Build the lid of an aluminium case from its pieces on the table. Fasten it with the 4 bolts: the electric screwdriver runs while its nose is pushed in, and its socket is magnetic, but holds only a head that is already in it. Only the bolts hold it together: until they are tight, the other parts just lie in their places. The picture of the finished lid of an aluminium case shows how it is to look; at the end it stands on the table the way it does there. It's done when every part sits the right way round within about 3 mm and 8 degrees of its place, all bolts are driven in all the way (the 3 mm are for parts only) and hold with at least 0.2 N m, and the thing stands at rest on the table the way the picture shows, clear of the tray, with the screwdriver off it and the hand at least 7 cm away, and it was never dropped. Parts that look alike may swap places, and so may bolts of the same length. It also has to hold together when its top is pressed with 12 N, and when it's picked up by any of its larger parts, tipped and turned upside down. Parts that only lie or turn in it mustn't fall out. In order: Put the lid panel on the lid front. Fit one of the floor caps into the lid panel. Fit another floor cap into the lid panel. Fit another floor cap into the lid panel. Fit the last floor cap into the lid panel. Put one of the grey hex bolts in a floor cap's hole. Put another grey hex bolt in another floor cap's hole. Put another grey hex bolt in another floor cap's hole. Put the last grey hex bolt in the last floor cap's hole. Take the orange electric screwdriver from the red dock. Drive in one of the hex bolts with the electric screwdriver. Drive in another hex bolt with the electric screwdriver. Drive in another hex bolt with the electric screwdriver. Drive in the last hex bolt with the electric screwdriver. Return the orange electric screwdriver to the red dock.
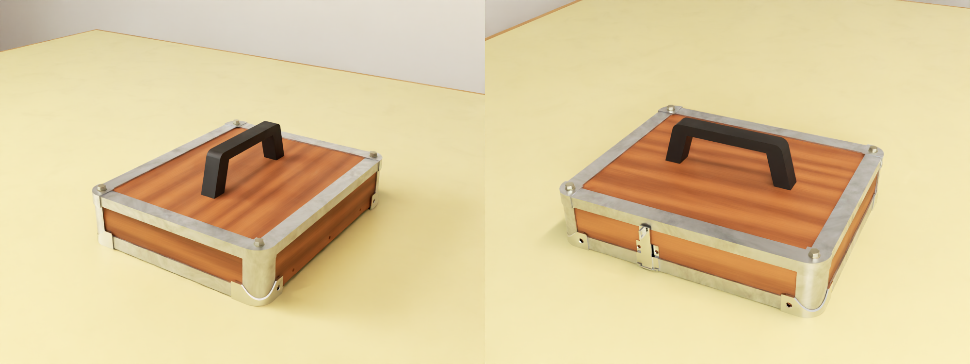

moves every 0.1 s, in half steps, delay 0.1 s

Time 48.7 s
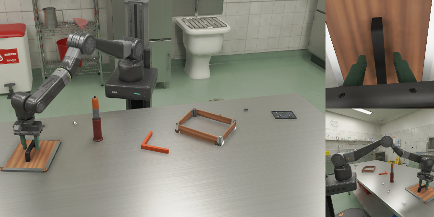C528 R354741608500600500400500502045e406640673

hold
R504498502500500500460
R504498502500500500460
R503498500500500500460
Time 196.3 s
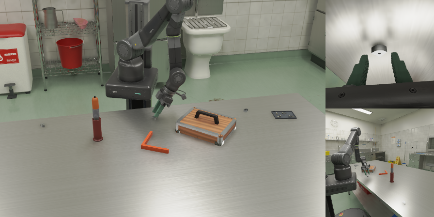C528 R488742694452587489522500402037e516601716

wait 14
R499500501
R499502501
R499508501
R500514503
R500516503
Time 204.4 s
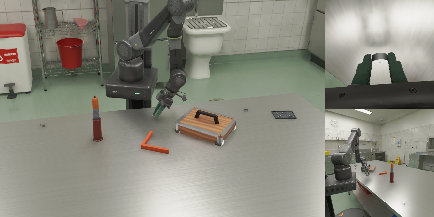C528 R489743694451586489522500402027e517602716

R557436495
R571438493
R580444488
R582450483
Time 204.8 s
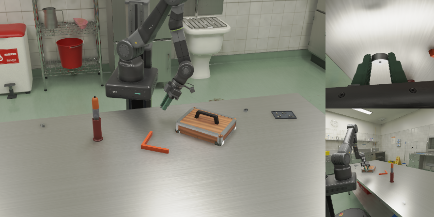C528 R503728692451587489522500402027e513592728

R586462482
R592476480499498501500
R598486477
R599492476
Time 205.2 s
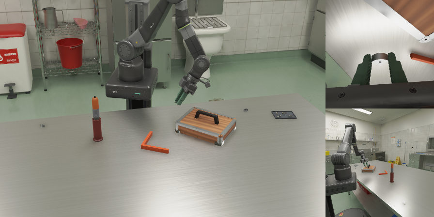C528 R522721688451586488523499403027e517594730

R599496479
R599498482
R600498483
R599500484500498500500
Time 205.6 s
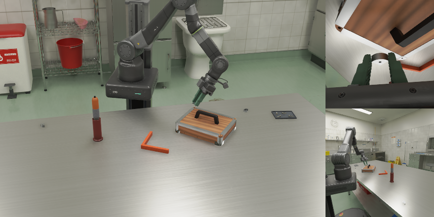C528 R541720683451586488523499403027e524601730

R597504483
R596508481
R595514480
R593520481
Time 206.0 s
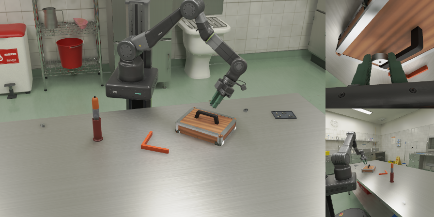C528 R565722679450586488524500403027e537617728

R587526484
R582528486499498499500
R569530490
R551528492
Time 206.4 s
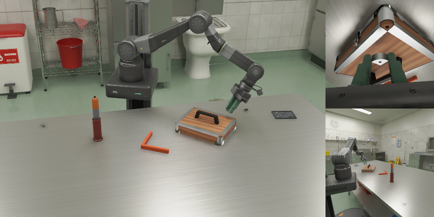C528 R584727675451586487524499403027e546634726

R530522495
R513512496
R503506500
hold
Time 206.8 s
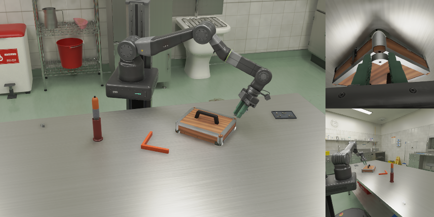C528 R590731674451586487524499403027e549641726

hold
hold
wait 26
R499500499
R499502499
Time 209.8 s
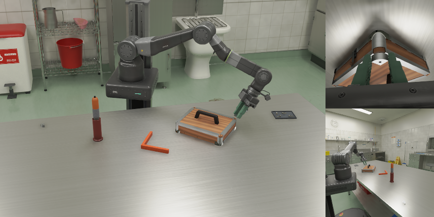C528 R590732674451586487524499403027e549641726

R497506500
R496508501
R496510501501500501500
R497510503
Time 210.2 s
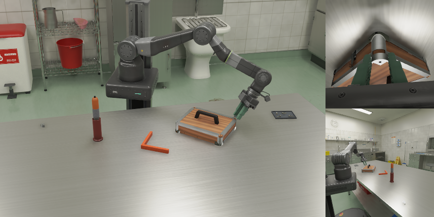C528 R590734674450586487524500403027e549643726

R499510501
R497506500
hold
R496500501
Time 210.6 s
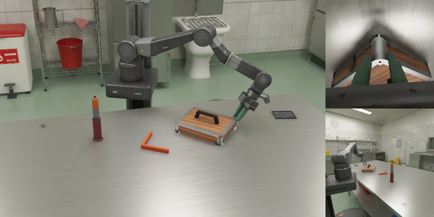C528 R590736674450586487524500403027e549644725

R496500501
hold
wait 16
R499498501500498500508
hold
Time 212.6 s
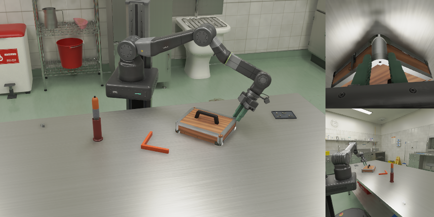C528 R590736674450586487525500403027e549644725

hold
hold
hold
hold
R497500500
hold
hold
R499498501
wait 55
R497494500
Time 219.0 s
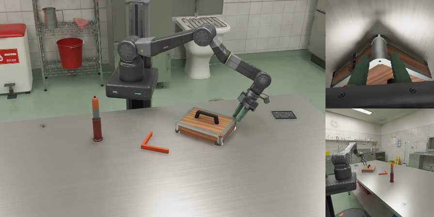C528 R590736674450586487525500403035e549644726

R497488500
R495478497500502500500
R489472491499504499500
R476474479499506499500
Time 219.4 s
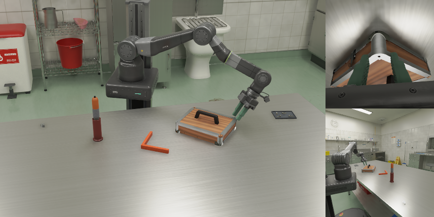C528 R589732673450586487524500403035e548641725

R462480467499510499500
R451488448500516497500
R440496430500520497500
R432502424500522497500
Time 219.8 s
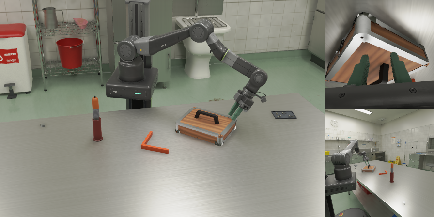C528 R579730662451587493513499401035e543637717

R428502428500522497500
R422504430500522497500
R419506433500522497500
R417504434499522496500
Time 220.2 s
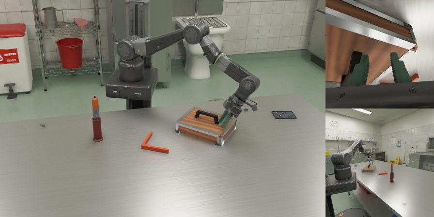C528 R562731647452588501497500400035e535635705

R419500436497522497504
R416498438499522499500
R414500440499522499500
R410500444499524496497
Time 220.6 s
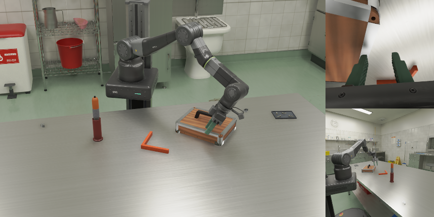C528 R547731635454589507482499402039e528634697

R405500448499524496500
R398500452497524497500
R393502456499522499500
R396502459499522499500
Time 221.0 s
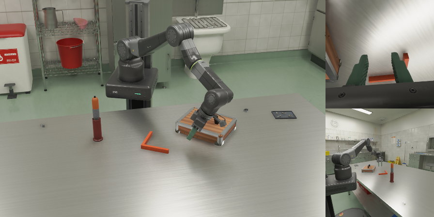C528 R526732624459590514465499406036e516632687

R401502465499524499500
R402502472497524497500
R398504476497524497500
R396502480497524497500
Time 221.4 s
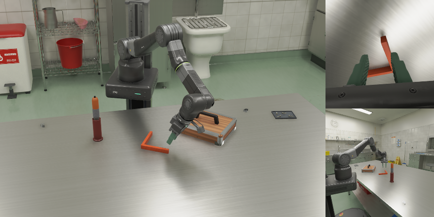C528 R502733616464591521447499415036e500629678

R399500483497524497504
R402500486499524499500
R402502486499524499500
R399504489499524499500
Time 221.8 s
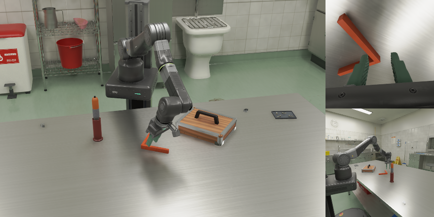C528 R481734612470592526432499426040e487628672

R393502494496524498497
R392502502496524498500
R393500507497524497500
R392504508499524499500
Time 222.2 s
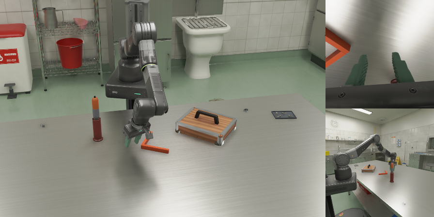C528 R458735612477593529420499440037e473625669

R391504506499524499500
R395506511497524500500
R397504517497526500500
R400500523497526500500
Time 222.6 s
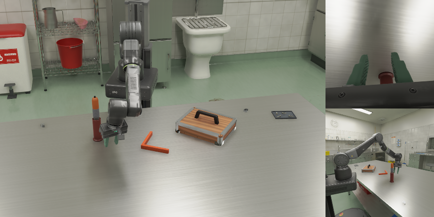C528 R436736614483593532410499456037e458625668

R398498524496526498500
R401500527496524498500
R402504531497524500500
R406502536497526500500
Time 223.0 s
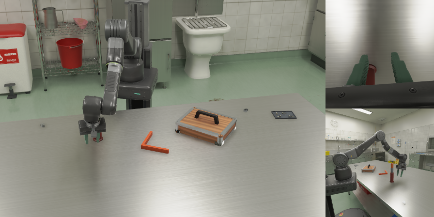C528 R417737619489594532404499471037e447623669

R407498540499526499500
R410498543499526499500
R412504546497526500500
R414504550497526500500
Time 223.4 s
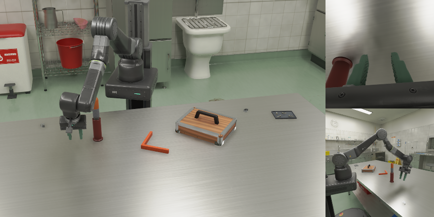C528 R395737629497595532400500493037e429621673

R411500553497526500500
R410500559496526501500
R411502563496526501500
R418504568497526500500
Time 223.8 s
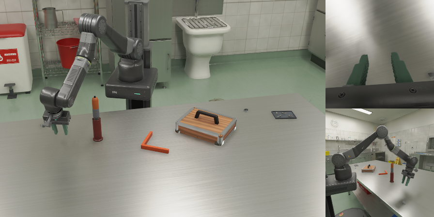C528 R378738640503596529400500510037e419620677

R422504569497528500500
R425502572499528501500
R429502574499526501500
R435502574499526501500
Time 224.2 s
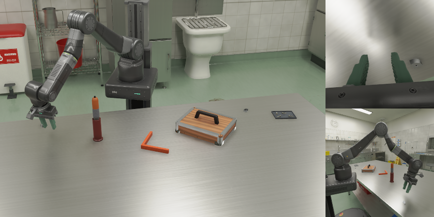C528 R359739656509596526405501532037e403618686

R440504574497524500500
R453508561497520500500
R466510543499516501500
R482510524
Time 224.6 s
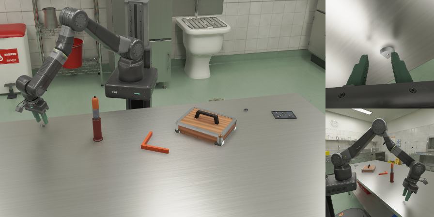C528 R349741668513596523411502545037e395618692

R491508511
R497506503500500500500
hold
hold
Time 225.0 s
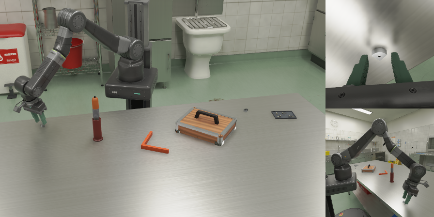C528 R347743670513597522412501548037e392619694

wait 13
R503502503
R504506502
R503510500500502500500
R503512500
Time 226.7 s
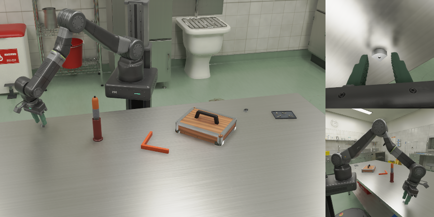C528 R347744670514597522412501548037e392620693

R503512503
R503508503500500503500
R501504501
R501502501
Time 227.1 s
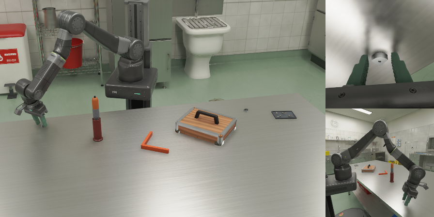C528 R347746671513597523412500548037e392621692

hold
hold
R503498500
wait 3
R501498501500500500497
hold
hold
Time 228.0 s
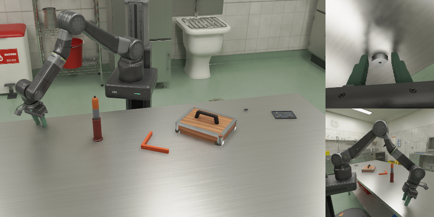C528 R347747670513597523412500548037e392621692

hold
R501498501500500500497
hold
R501498501500500500497
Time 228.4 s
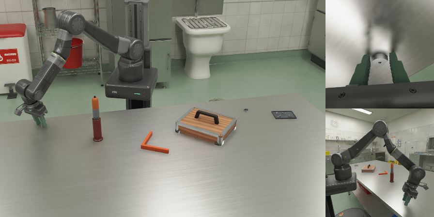C528 R347747671513597523412500548031e392621692

hold
R501498501499500501497
hold
hold
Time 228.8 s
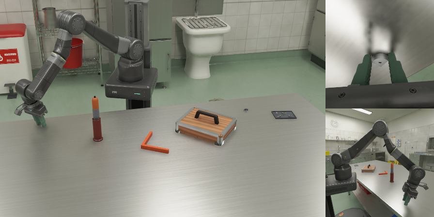C528 R347747671512597522412500548027e392621692

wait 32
R503498500
R503492500
R506484498
R510474491
R520464480500498500500
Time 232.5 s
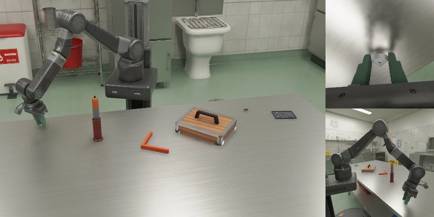C528 R348744669512597522412500548027e393619693

R535454464500496500500
R548448449500494500500
R560448435500492500500
R568452429500492500500
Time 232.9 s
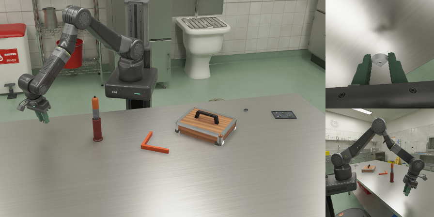C528 R357734659511597523410500544027e402614690

R575458428500492500500
R579462427500490500500
R579468427499490501500
R581472428497492500500
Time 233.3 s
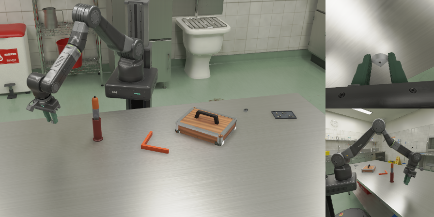C528 R371727645510597524408500539027e411612686

R582478432499492499500
R584480435500490500500
R586484440500490500500
R588484443499490499500
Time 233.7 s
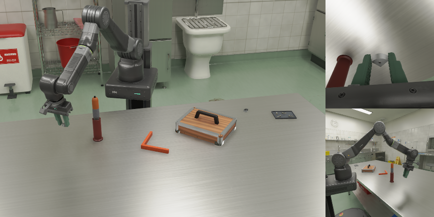C528 R391722628508597524405500532027e425612680

R592486450499492499500
R595488456500492500500
R597492459500490500500
R600498462499490499500
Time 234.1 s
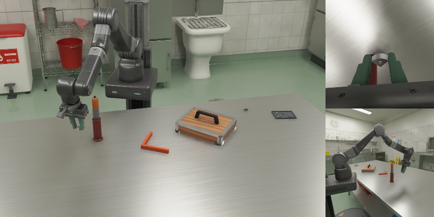C528 R411720618506597524403500525027e437613676

R603500465499492499500
R605500468500492500500
R609500469500490500500
R611498474499490499500
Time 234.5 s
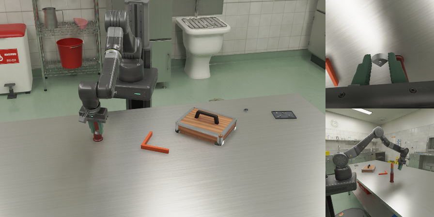C528 R433720610504597525402500518027e450616673

R609496478499490499500
R607496482500492500500
R607498488500492500500
R608498492500490500500
